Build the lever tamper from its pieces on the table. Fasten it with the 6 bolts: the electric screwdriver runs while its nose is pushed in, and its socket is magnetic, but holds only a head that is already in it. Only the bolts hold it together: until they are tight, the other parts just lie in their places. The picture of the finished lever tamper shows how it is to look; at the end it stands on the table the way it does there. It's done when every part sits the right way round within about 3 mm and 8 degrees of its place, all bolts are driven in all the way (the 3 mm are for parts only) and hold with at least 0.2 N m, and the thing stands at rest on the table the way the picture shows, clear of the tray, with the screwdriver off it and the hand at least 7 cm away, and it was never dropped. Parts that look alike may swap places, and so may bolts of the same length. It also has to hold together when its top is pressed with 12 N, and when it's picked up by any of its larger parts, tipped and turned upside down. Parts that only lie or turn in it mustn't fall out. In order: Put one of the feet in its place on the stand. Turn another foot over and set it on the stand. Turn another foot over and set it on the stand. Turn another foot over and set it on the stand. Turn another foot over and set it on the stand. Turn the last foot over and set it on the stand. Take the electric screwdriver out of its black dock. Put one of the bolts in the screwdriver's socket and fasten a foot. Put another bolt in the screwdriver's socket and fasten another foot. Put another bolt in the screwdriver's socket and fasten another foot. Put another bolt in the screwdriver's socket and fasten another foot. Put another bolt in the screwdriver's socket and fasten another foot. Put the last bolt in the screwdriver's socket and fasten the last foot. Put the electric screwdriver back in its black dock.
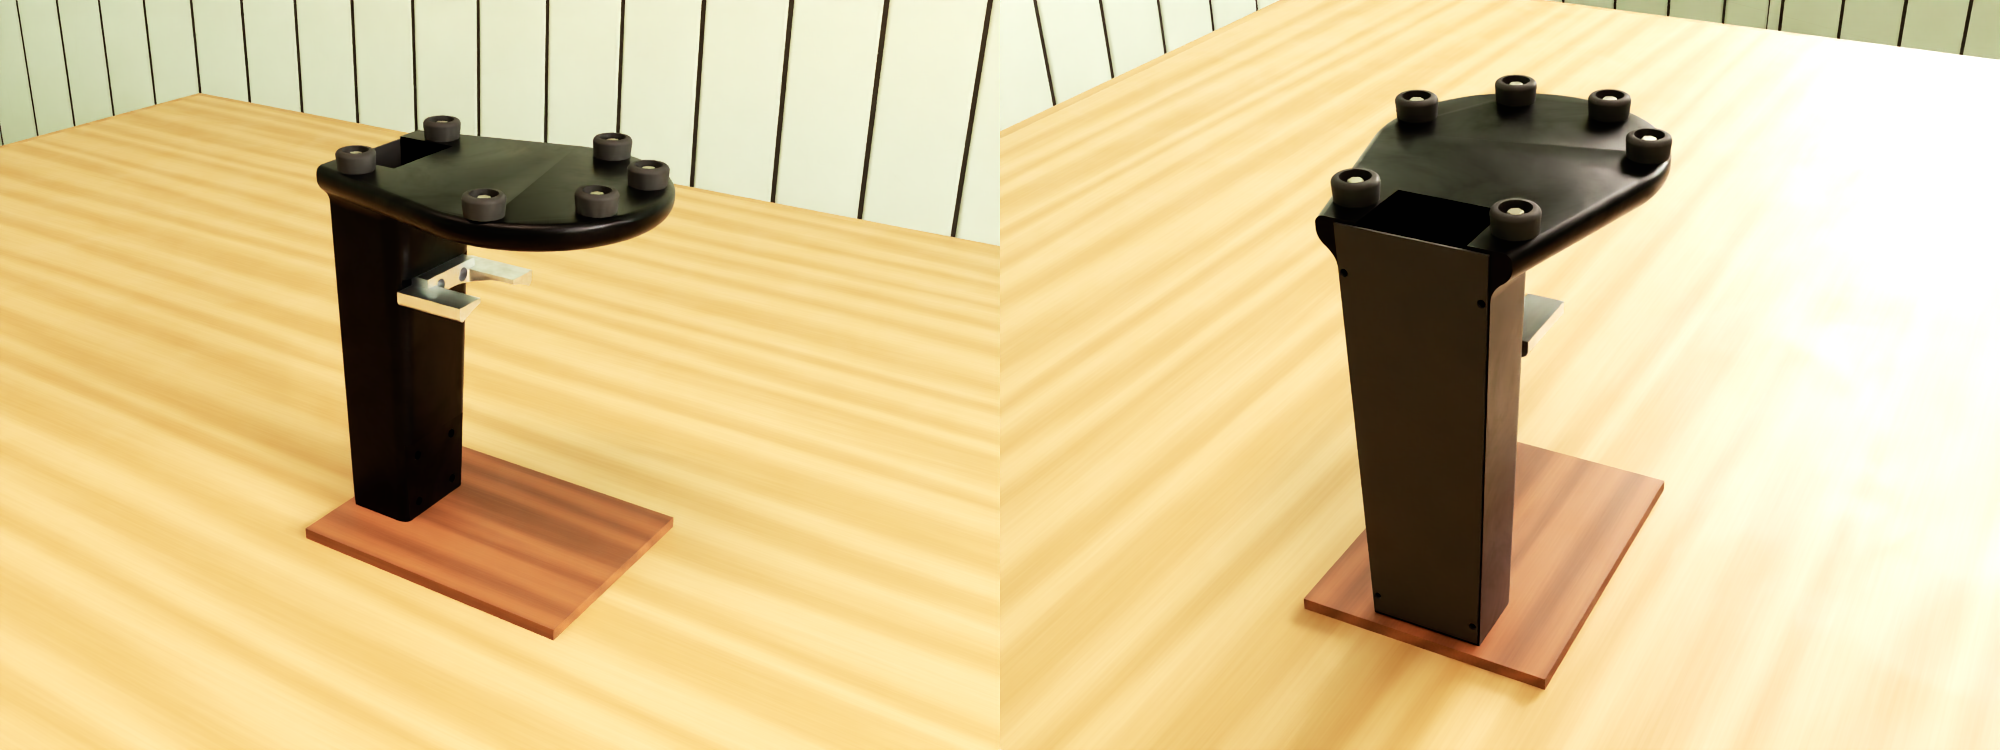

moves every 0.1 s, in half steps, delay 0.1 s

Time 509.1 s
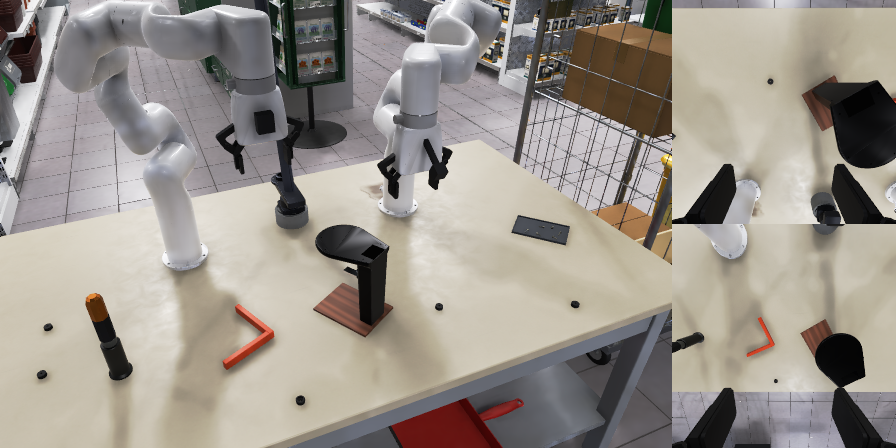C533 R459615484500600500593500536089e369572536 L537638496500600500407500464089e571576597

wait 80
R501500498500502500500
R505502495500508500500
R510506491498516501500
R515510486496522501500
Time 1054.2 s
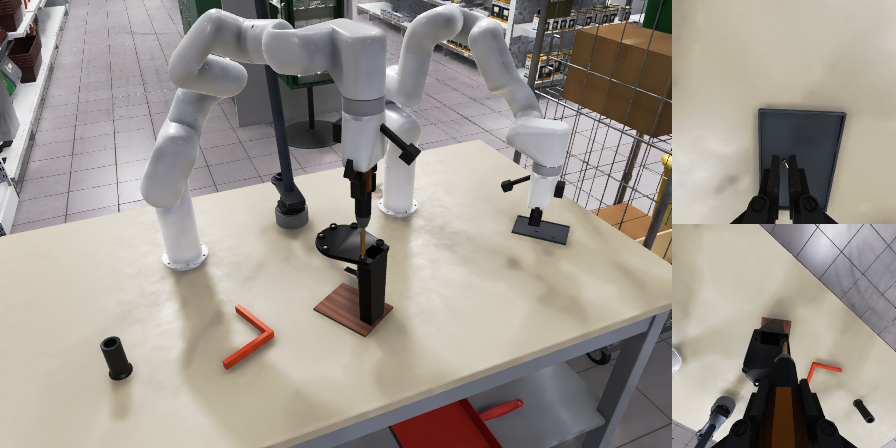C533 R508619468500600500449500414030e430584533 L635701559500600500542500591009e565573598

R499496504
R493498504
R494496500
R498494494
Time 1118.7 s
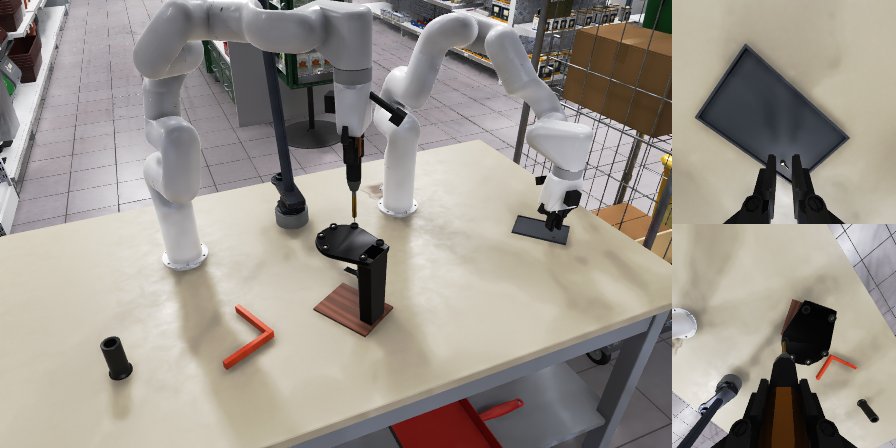C533 R504616498501600500467501406030e409573541 L647701553500600500597500524016e576578601

hold
hold
hold
hold
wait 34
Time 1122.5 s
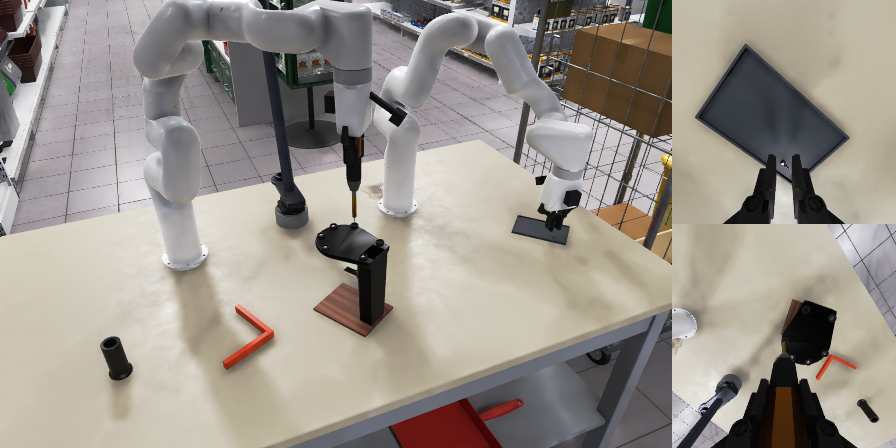C533 R504616498501600500467501406030e409573541 L647701553500600500597500524016e576578601

hold
hold
hold
hold
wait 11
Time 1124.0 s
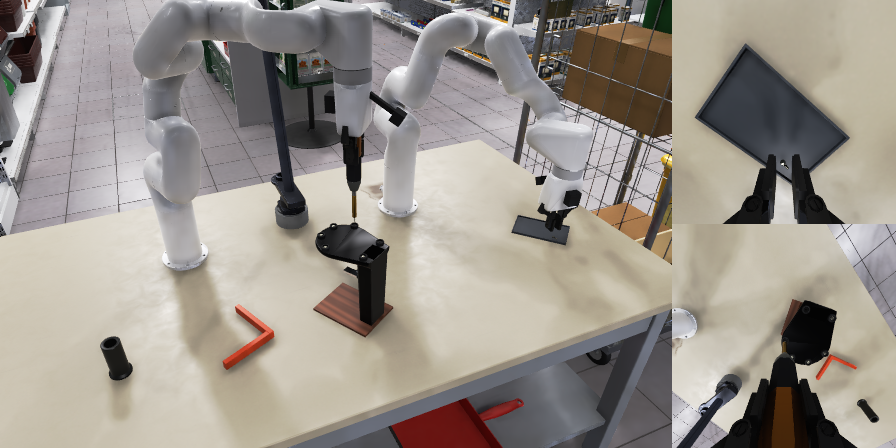C533 R504616498501600500467501406030e409573541 L647701553500600500597500524016e576578601

hold
hold
hold
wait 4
L500500500504500499500
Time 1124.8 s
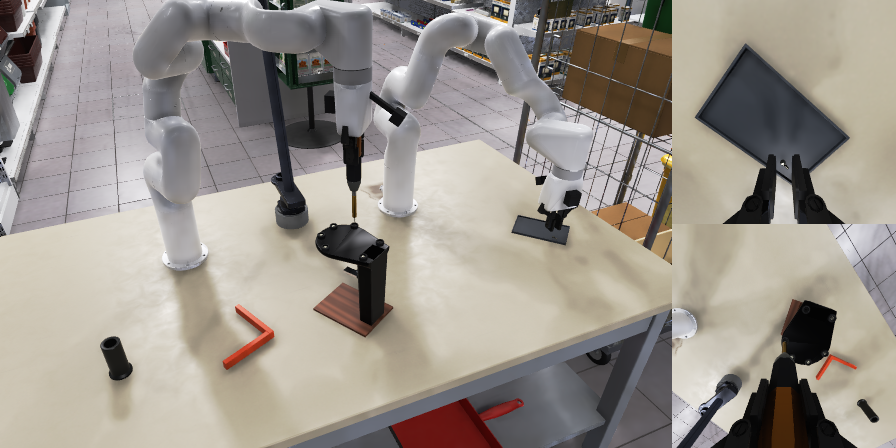C533 R504616498501600500467501406030e409573541 L647701553500600500597500524016e576578601

R499502498 L499500498513500503500
R499504498 L501502496527500507500
R499506498 L503504495542500511500
R500506500 L502502493555498512500
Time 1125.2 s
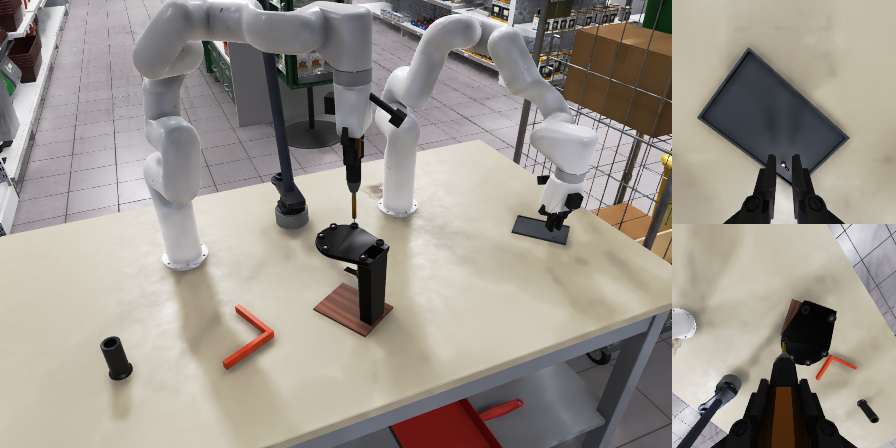C533 R504617498500600500467501406030e409573540 L647701553497599510597500524016e579580599

R500508500 L502502493558498513500e561552434
R501504502 L501504496553498513500
R499502502 L499510496540500510500
R499502502 L499514498524500506500
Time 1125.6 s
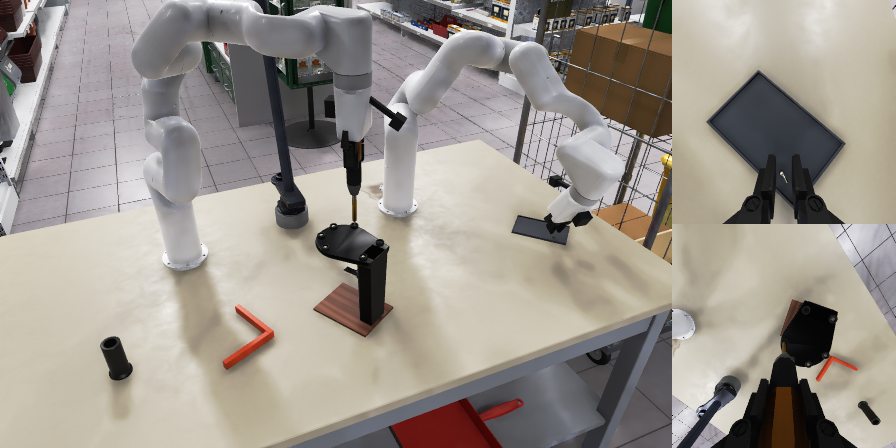C533 R504618498501600500467501406030e408572540 L647702552487586549597500525016e593592585

L501516502
L500512500504500501500
L500508500
R500500500
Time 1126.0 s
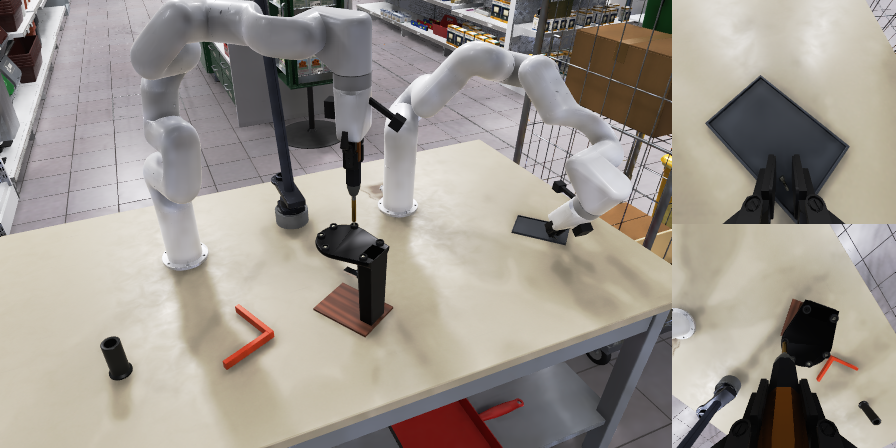C533 R504619498501600501467501406030e408572540 L647705552485582555597500525016e595595582

hold
L500500500500500500490
hold
hold
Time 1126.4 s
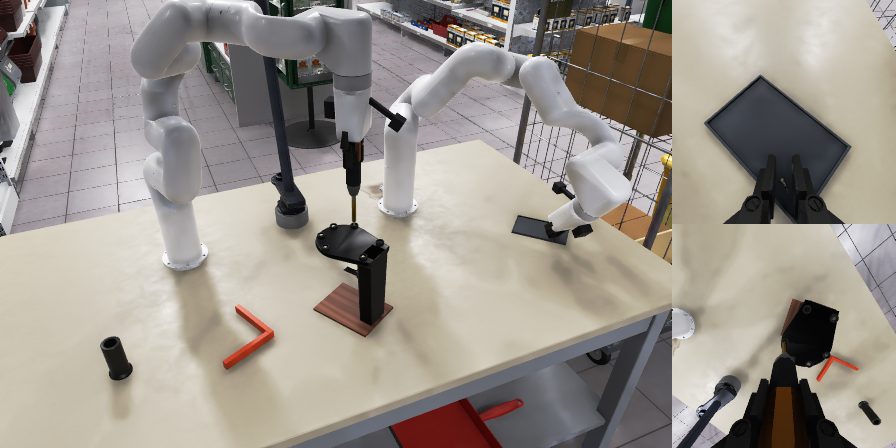C533 R504619498500600501467501406030e408572540 L647705552485582556597500525016e596596582

hold
hold
hold
L500500500500500500497
